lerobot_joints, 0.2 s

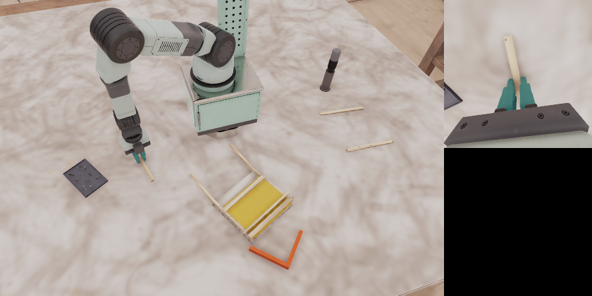R joints 59 55 -14 129 -76 -12 -6, 101 -353 18, 0 0 -100, -24 97 0, 13. Camera 901 -280 1010, -59 19 -78, 30 95 0
{"j1.pos": 59.3, "j2.pos": 55.0, "j3.pos": -14.4, "j4.pos": 129.0, "j5.pos": -75.6, "j6.pos": -12.0, "j7.pos": -6.3, "grip.pos": 14}

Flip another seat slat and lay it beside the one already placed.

{"j1.pos": 59.6, "j2.pos": 49.8, "j3.pos": -12.8, "j4.pos": 131.6, "j5.pos": -85.7, "j6.pos": -9.0, "j7.pos": 4.9, "grip.pos": 9}
